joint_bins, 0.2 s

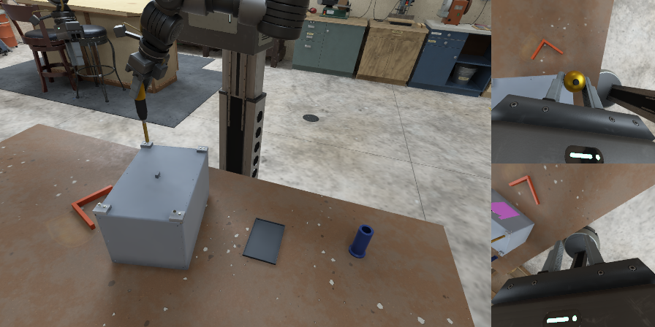R joints 111 59 -108 120 -71 10 -16, 470 -332 358, 11 21 -97, -19 -96 -23, 39. L joints 91 25 -84 100 -68 5 86, 546 46 368, 8 -47 -88, -98 -17 0, 34. Torso joints 856. Base. Camera 1058 660 678, -72 -38 -58, -50 87 5

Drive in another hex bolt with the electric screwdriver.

128 128 128 128 128 128 128 91 129 126 126 119 127 141 103 0 128 128 128 128
